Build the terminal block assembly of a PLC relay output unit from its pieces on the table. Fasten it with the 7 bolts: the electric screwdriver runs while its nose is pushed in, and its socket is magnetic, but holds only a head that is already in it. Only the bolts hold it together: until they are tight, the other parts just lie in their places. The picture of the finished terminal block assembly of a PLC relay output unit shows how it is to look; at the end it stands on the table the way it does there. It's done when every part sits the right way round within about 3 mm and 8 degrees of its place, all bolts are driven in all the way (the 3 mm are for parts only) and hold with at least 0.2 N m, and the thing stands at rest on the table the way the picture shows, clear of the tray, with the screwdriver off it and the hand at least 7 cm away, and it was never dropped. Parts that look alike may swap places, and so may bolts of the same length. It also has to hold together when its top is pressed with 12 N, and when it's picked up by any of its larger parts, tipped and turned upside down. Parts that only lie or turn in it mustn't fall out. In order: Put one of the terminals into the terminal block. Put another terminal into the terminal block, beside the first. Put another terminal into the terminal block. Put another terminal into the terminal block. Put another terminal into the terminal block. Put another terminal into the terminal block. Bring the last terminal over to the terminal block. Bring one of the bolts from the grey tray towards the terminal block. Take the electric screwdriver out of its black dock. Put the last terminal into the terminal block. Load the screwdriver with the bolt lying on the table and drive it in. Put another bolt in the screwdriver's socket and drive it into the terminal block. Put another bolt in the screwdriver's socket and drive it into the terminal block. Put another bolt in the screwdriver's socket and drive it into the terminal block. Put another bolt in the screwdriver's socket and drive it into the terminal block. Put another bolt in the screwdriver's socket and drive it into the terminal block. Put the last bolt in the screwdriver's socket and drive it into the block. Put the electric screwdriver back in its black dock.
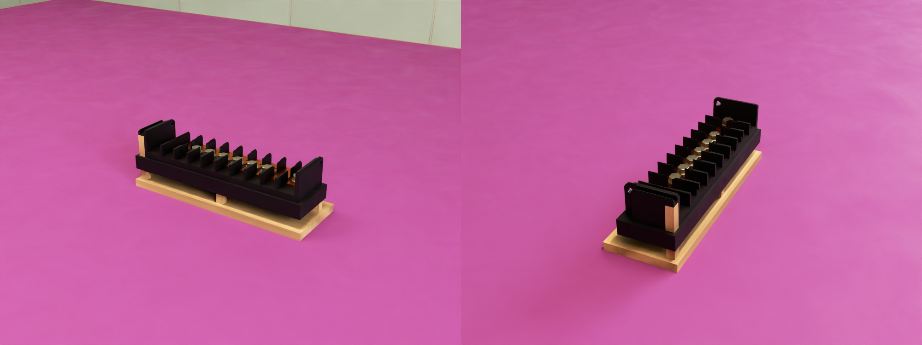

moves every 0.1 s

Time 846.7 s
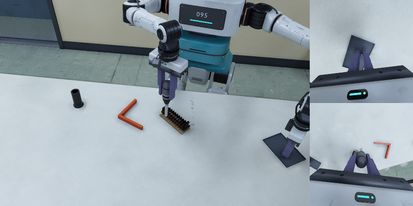C544 R509685447497600496417500556035e475632512 L630737418499600502441501419014e662655486

L499494501500500501500
L499492502501500502495
L497489503504500505500
L493486504506500508500
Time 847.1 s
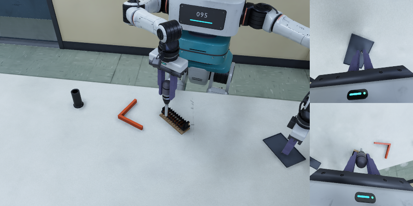C544 R509685447497600496417500556035e475632512 L629733419494600506441501419014e663654486

L492486505507500509505
L493487505508500510500
L495490504507500509500
L496494503505500506500
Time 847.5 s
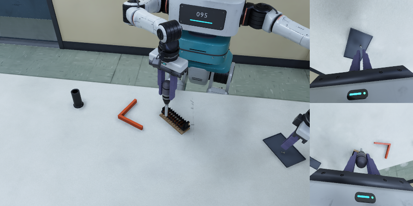C544 R509685446497600496417500556035e475632512 L626729421480597516441502419009e661654485

L497496502
L499499501501500501500
hold
hold
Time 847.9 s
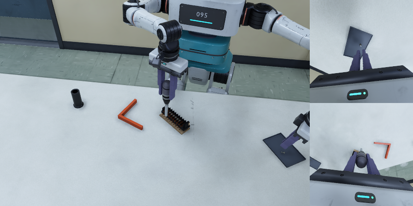C544 R509685447497600496417500556035e475632512 L625729421479596518441502420009e660654485

hold
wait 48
L501502500500499500500
L501505501
L501508501500498500500
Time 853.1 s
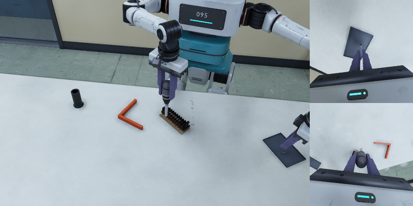C544 R509685447497600496417500556035e475632512 L626730421478596518442502419009e660655485

L500511500
L500512500500498500500
L499512501
L498511501
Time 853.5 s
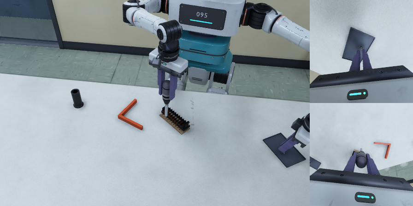C544 R509685447497600496417500556035e475632512 L626735421478596517444502417009e660656485

L498509501
L498507501
L498506500
L499504500
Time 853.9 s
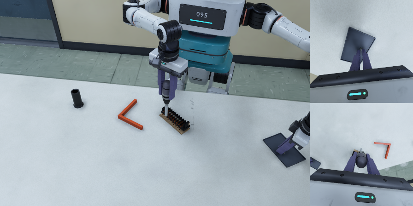C544 R509685447497600496417500556035e475632512 L625739422478596517443502418009e660658485

L500502501
L500501501
hold
L500500500500500500491
hold
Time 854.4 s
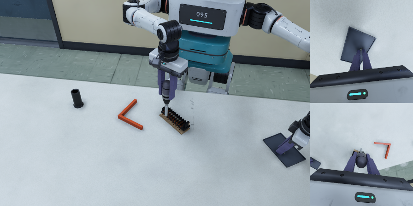C544 R509685447497600496417500556035e475632512 L625739422478596517444502418009e660658485

hold
hold
hold
hold
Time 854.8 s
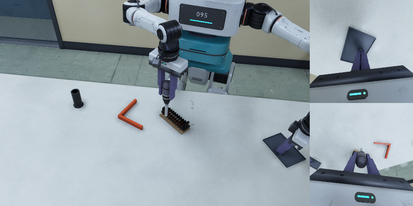C544 R509685447497600496417500556035e475632512 L625739422478596517444502418002e660658485

hold
hold
hold
hold
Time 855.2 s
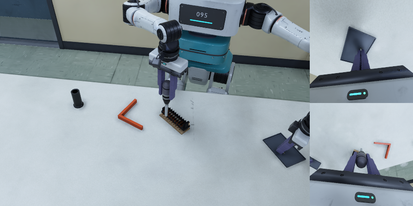C544 R509685447497600496417500556035e475632512 L625739422478596517443502418002e660658485

hold
hold
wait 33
R500501500 L501497499
R501504500 L502493499
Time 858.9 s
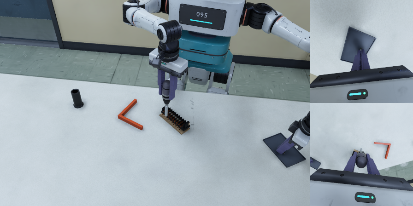C544 R509685446497600496417500556035e475632512 L625739422478596517443502418003e660658485

R501507500 L501487498
R500509500 L500481498499502501500
R500509500 L493479501499508503500
R500509501 L484481503499515506500
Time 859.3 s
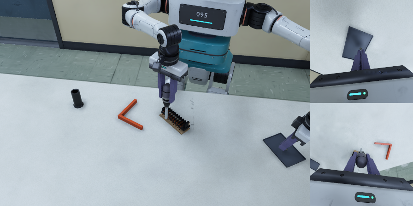C544 R509689446497600496417500556035e474634512 L624731421477596517439500421003e661656485

R500507501 L473487504498522509500e492496493
R500505500 L465493505497528512500
R500503500 L458496506495532514500
R500501500 L453499508494533516500
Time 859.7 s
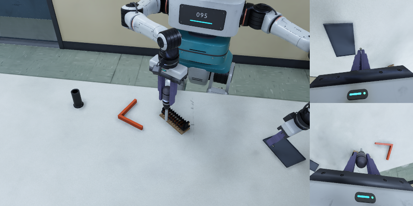C544 R509692447497600496417500556035e473636512 L607727423470592524414484452003e656656481

L453499508493533517500
L455498508492533517500
R500499500 L456498508491532518500
L457499507490531519500
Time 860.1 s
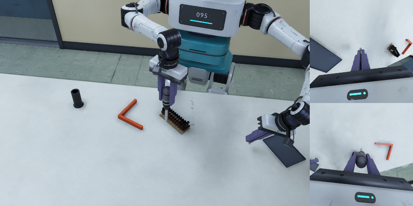C544 R509692446497600496417500556035e473636512 L585726427460586531409458502003e648660477

L457499507488531520500
L456499508487530520500
L456499507487529521500
L457499506487529521500
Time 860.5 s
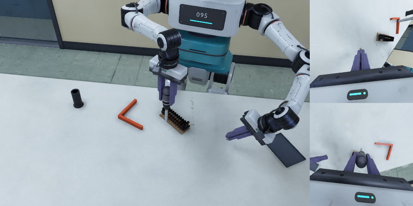C544 R509692447497600496417500556035e473636512 L564724432451579537438439549003e640665474

L456499506486528521500
L455499506484527522500
L454499507483525523500
L454499507483524524500
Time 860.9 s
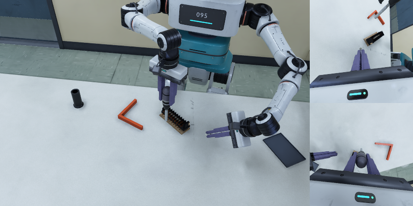C544 R509692446497600496417500556035e473636512 L544722436442570542487442580003e627671471

L456499507482524524500
L457500507481523524500
L458500506481521523500
L459499506482519523500
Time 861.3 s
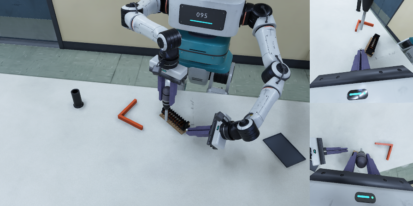C544 R509692446497600496417500556035e473636512 L528722440435561546530465589003e612676471

L461499509485515519500
L465499511488511514500
L472499511492507509500
L479499510497503504500
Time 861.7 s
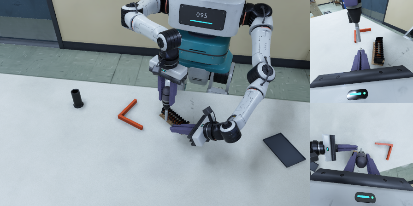C544 R509692447497600496417500556035e473636512 L512721446430553548555496583003e600678473

L487499508
L493499506
L497499504
L499500501499500501500
